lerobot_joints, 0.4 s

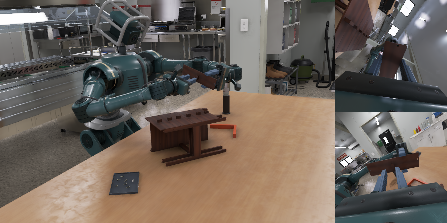R joints 69 61 -57 93 -19 55 -55, 506 -168 304, 15 99 2, 94 -14 -31, 24. L joints 91 7 -92 44 4 70 17, 554 -115 291, -28 -96 3, 31 -6 95, 48. Torso joints 260. Base. Camera 1142 -1415 595, -50 82 -29, 86 50 -5
{"right_j1.pos": 69.4, "right_j2.pos": 61.1, "right_j3.pos": -57.4, "right_j4.pos": 92.9, "right_j5.pos": -18.9, "right_j6.pos": 54.8, "right_j7.pos": -54.6, "right_grip.pos": 22, "left_j1.pos": 91.5, "left_j2.pos": 7.1, "left_j3.pos": -91.5, "left_j4.pos": 43.8, "left_j5.pos": 4.3, "left_j6.pos": 70.1, "left_j7.pos": 17.4, "left_grip.pos": 43, "t1.pos": 260.4, "forward.pos": 0.0, "left.pos": 0.0, "turn_left.pos": 0.0}

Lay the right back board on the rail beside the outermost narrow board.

{"right_j1.pos": 69.5, "right_j2.pos": 60.7, "right_j3.pos": -57.5, "right_j4.pos": 92.7, "right_j5.pos": -19.1, "right_j6.pos": 54.6, "right_j7.pos": -54.5, "right_grip.pos": 22, "left_j1.pos": 91.5, "left_j2.pos": 7.1, "left_j3.pos": -91.6, "left_j4.pos": 43.7, "left_j5.pos": 4.2, "left_j6.pos": 70.1, "left_j7.pos": 17.5, "left_grip.pos": 34, "t1.pos": 260.4, "forward.pos": 0.0, "left.pos": 0.0, "turn_left.pos": 0.0}
